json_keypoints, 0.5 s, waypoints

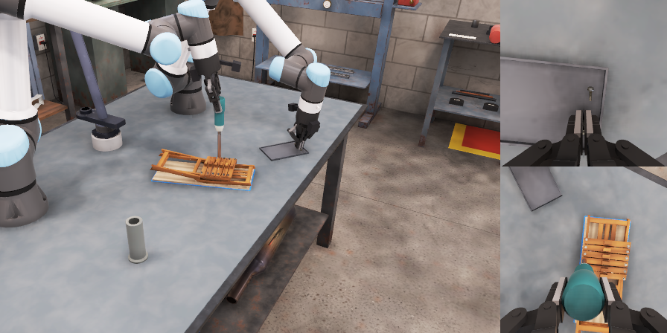R 418 52 233, 21 12 -97, 43 -90 -2, 34. L 604 305 30, -18 11 -98, 54 84 0, 2. Camera 1077 -1069 772, -38 78 -51, 89 45 3
{"right": {"points": [393.1, 38.3, 349.6, 406.6, 76.6, 233.5, 429.8, 27.8, 232.7]}, "left": {"points": [625.2, 292.0, 147.4, 609.8, 314.4, 30.0, 598.1, 296.2, 30.1]}}

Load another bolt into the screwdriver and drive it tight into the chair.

{"right": {"points": [393.3, 38.9, 344.0, 413.9, 62.1, 227.6, 422.4, 44.0, 227.3]}, "left": {"points": [622.7, 290.7, 189.3, 608.6, 305.2, 70.6, 596.8, 289.1, 71.7]}}
